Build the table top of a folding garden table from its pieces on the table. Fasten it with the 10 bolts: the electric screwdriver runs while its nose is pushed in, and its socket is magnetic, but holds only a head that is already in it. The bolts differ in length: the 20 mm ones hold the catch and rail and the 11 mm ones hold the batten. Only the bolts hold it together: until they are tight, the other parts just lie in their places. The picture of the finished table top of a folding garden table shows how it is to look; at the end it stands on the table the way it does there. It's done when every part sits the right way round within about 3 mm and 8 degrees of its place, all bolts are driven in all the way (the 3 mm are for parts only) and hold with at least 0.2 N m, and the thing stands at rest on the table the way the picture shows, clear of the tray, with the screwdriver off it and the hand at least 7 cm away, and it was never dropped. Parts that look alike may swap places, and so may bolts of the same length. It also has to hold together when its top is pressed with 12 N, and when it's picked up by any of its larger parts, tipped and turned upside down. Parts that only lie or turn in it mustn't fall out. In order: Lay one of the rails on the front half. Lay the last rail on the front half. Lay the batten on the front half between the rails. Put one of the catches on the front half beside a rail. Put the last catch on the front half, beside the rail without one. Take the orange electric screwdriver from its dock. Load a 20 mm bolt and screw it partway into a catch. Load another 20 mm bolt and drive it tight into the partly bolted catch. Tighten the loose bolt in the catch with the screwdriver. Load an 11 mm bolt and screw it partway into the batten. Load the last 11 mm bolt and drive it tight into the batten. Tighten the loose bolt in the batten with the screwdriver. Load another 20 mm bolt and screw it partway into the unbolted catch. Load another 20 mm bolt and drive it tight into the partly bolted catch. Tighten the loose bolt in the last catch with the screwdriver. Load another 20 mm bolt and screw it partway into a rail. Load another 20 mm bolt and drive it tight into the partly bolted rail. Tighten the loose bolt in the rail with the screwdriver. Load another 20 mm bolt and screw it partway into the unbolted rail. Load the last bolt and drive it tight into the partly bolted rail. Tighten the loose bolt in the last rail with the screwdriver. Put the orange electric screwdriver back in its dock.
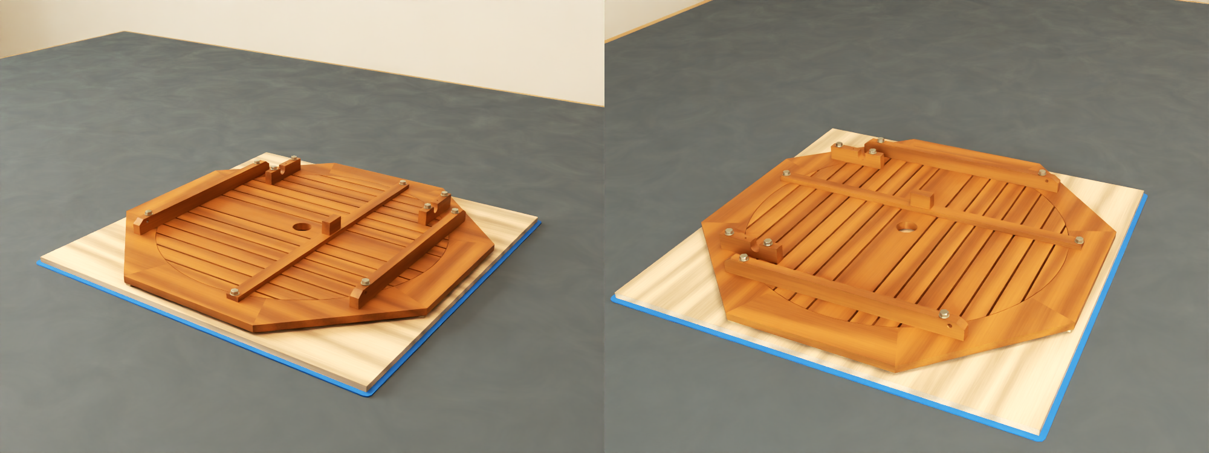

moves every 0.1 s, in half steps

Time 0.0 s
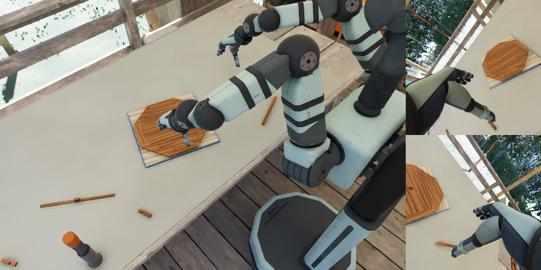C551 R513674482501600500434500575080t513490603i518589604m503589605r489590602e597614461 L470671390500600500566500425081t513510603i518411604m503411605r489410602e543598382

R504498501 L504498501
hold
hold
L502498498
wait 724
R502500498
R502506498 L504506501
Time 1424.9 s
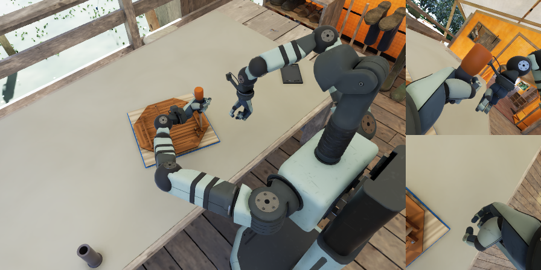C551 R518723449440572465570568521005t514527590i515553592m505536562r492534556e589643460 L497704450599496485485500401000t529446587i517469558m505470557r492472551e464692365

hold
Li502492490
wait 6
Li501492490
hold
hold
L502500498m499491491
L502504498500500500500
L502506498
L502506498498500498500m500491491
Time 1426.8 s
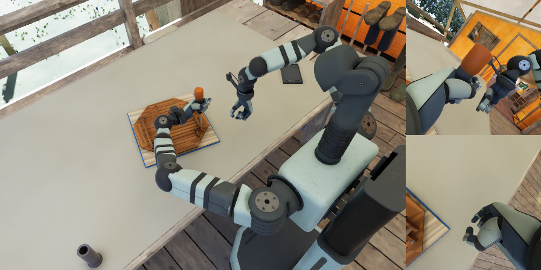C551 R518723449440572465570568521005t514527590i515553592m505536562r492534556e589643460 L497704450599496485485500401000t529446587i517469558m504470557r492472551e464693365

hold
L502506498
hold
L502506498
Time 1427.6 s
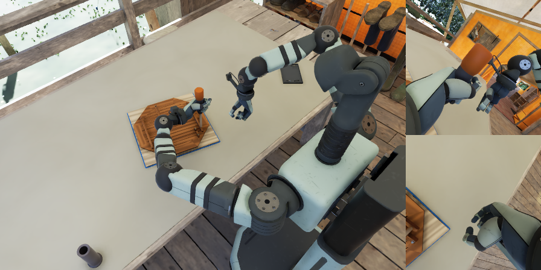C551 R518723449440572465570568521005t514527590i515553592m505536562r492534556e589643460 L497705450599496485485500401000t529446587i517469558m504470557r492472551e464693365

hold
L500506498m501491491
hold
hold
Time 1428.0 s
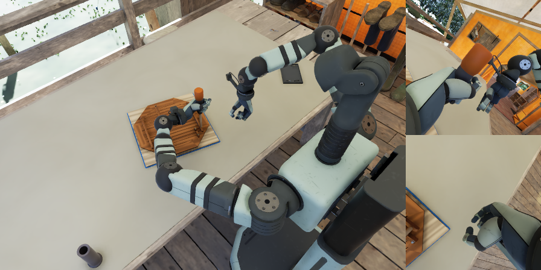C551 R518723449440572465570568521005t514527590i515553592m505536562r492534556e589643460 L497705450599496485485500401000t529446587i517469558m505470557r492472551e464693365

L502506498m500491491
Lr499490494
hold
L502508498
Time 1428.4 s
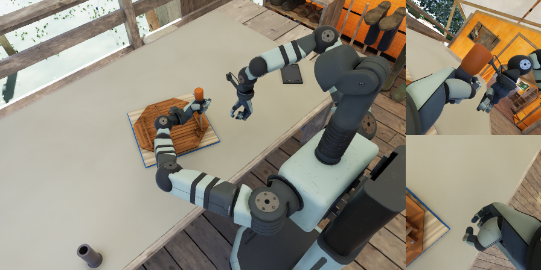C551 R518723449440572465570568521005t514527590i515553592m505536562r492534556e589643460 L497705450599496485485500401000t529446587i517469558m505470557r492472552e464693365

hold
L502506498
Lm499491491
hold
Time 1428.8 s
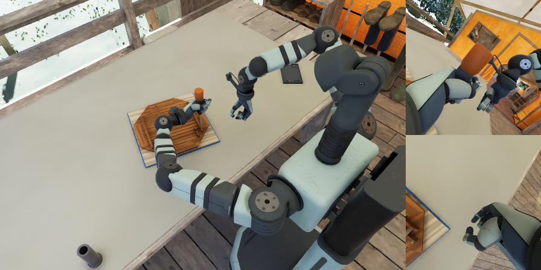C551 R518723449440572465570568521005t514527590i515553592m505536562r492534556e589643460 L497705450599496485485500401000t529446587i517469558m505470557r492472552e464693365

hold
hold
hold
hold
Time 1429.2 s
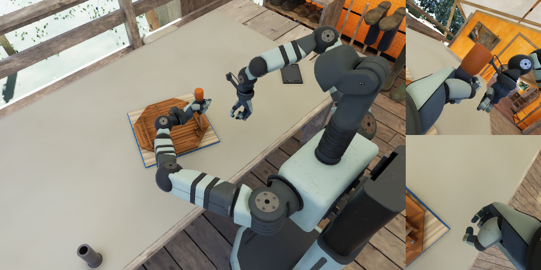C551 R518723449440572465570568521005t514527590i515553592m505536562r492534556e589643460 L497705450599496486485500401000t529446587i517469558m504470557r492471552e464693365

hold
hold
hold
hold
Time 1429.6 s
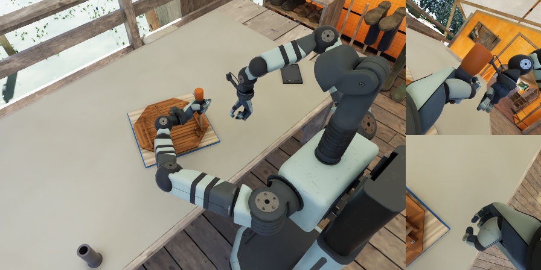C551 R518723449440572465570568521005t514527590i515553592m505536562r492534556e589643460 L497705450599496486485500401000t529446587i517469558m504470557r492471552e464693365

L502502498
L502496498500500500500i500492489m501491491
L500492498r500491493
L500488500
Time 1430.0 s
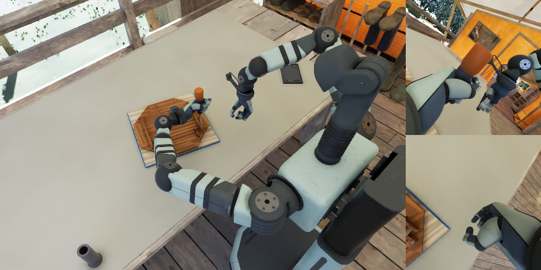C551 R518723449440572465570568521005t514527590i515553592m505536562r492534556e589643460 L497705450599497486485499401000t529446587i516469558m505470557r492471552e464692365

L502478500
L502464498t500499499
L504460497i501492489
L504466497
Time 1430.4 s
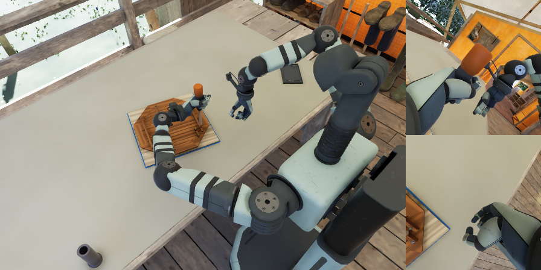C551 R518723449440572465570568521005t514527590i515553592m505536562r492534556e589642460 L497699450599496486486500401000t529446586i516469558m505470557r492472551e463689364

L502478498i502493489r499491493
L502490498m500491491
hold
hold
L502496498
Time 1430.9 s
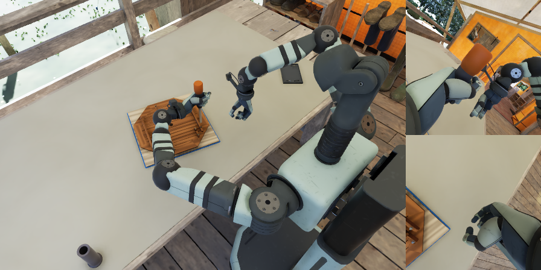C551 R518723449440572465570568521005t514527590i515553592m505536562r492534556e589643460 L497696450599496485485500401000t530447586i517469558m505470557r492472551e463688364

Lm499491491
Li501492490
hold
hold
hold
hold
hold
Lm501491491
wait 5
Lr499490494
hold
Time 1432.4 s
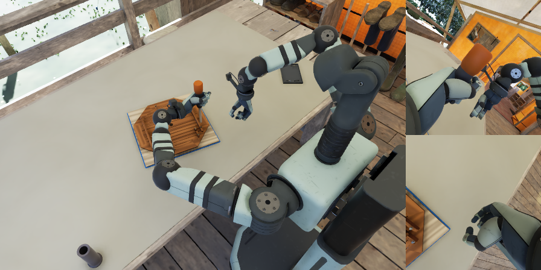C551 R518723449440572465570568521005t514527590i515553592m505536562r492534556e589643460 L497696450599496485485500401000t530447586i517469558m505470557r492472551e463688364

hold
hold
hold
hold
hold
Lm499491490
hold
Lr499491493
hold
hold
hold
Lm501491491
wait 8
Lr500490494
hold
hold
hold
hold
hold
Lr499491493
Lm499491491
hold
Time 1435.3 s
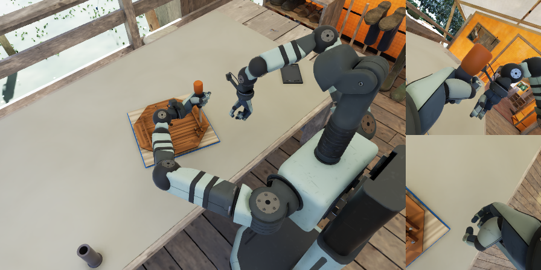C551 R518723449440572465570568521005t514527590i515553592m505536562r492534556e589643460 L497696450599496485485500401000t530447586i517469558m505470557r492472551e463688364

hold
Lm500491491
hold
hold
hold
hold
hold
hold
Lm501491491
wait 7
Lm500491491
hold
hold
hold
hold
Lr499490494
hold
Lm499491491
hold
hold
hold
hold
hold
Lm501491491
hold
hold
hold
Li500492490
Ri500499500
R506500503502498500500i500499499
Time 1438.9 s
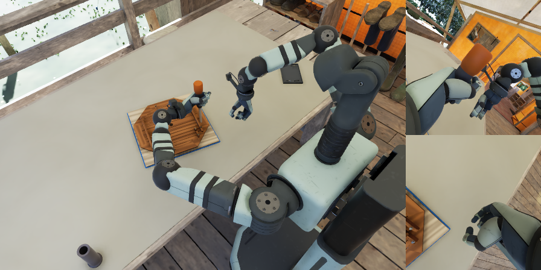C551 R518723449440572465570568521005t514527590i515552592m505536562r492534556e589643460 L497696450599496485485500401000t530447586i516469558m505470557r492471552e463688364

R511500507502496498500t500501500i500498499m500500499r500500499 Li501492490
R520502519504494499500m500500498r500500498
R530502532506488497500m500500498 Lr500491493
R542504546511484495500m500500498r500500498
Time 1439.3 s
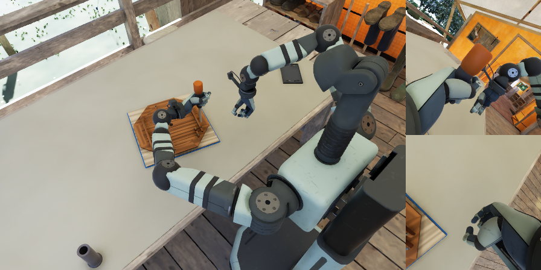C551 R521724452442574465570567526004t514527590i515551591m505536561r492534554e591642460 L497696450599496485485500401000t529446586i516469558m505470557r492471552e463688364

R551506555513480494500t500501500i500499500 Lm500491491
R559508562515476492500
R562510564517474492500 Li502492490r499491493
R562510566517474492500i500501500m500500502r500500502
